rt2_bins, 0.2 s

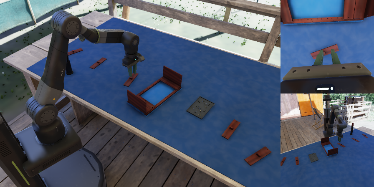R 614 9 79, 0 -2 -100, -98 -18 1, 26. Base. Camera -21 -920 958, 44 59 -68, 79 -61 -2

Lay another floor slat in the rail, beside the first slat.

0 133 143 125 128 128 160 196 128 128 128
